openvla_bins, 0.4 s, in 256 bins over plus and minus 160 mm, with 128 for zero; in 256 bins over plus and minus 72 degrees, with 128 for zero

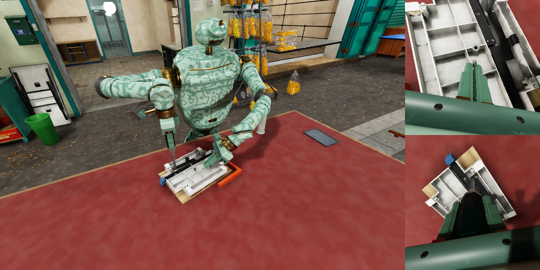R -126 29 730, 6 84 55, -25 -52 82, 33. L 19 129 807, -69 67 29, -17 -54 83, 2. Base. Camera 598, -5 -83 -55

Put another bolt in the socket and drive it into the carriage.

127 107 112 128 128 128 0 128 126 126 128 128 128 0 128 128 128
